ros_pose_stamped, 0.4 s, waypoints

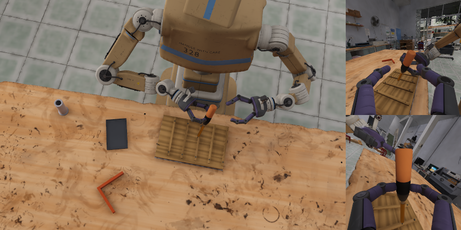R 370 54 170, 48 87 -2, 78 -42 47, 23, tips 0 -20 130, 0 19 130. L 337 143 213, 36 -93 0, -93 -36 0, 58, tips 0 38 146, 0 -37 147. Base. Camera 995 -35 1742, -37 -4 -93, -16 99 2
right_pose: {position: {x: 0.3700, y: 0.0540, z: 0.1701}, orientation: {x: -0.510, y: -0.500, z: -0.671, w: 0.200}}
right_gripper: {position: 0.0228}
right_thumb: {thumb_x: 0.0000, thumb_y: -0.0204, thumb_z: 0.1303}
right_index: {index_x: 0.0000, index_y: 0.0190, index_z: 0.1296}
left_pose: {position: {x: 0.3374, y: 0.1432, z: 0.2125}, orientation: {x: 0.584, y: -0.401, z: 0.583, w: 0.399}}
left_gripper: {position: 0.0583}
left_thumb: {thumb_x: 0.0000, thumb_y: 0.0379, thumb_z: 0.1457}
left_index: {index_x: 0.0000, index_y: -0.0370, index_z: 0.1466}
base: {forward: 0.0000, left: 0.0000, turn_left: 0.000}

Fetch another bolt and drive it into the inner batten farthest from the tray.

right_pose: {position: {x: 0.3606, y: 0.0869, z: 0.1701}, orientation: {x: -0.615, y: -0.346, z: -0.647, w: 0.288}}
right_gripper: {position: 0.0079}
right_thumb: {thumb_x: 0.0000, thumb_y: -0.0074, thumb_z: 0.1231}
right_index: {index_x: 0.0000, index_y: -0.0027, index_z: 0.1159}
left_pose: {position: {x: 0.3374, y: 0.1427, z: 0.2126}, orientation: {x: 0.584, y: -0.400, z: 0.583, w: 0.399}}
left_gripper: {position: 0.0575}
left_thumb: {thumb_x: 0.0000, thumb_y: 0.0377, thumb_z: 0.1457}
base: {forward: 0.0002, left: 0.0005, turn_left: 0.000}
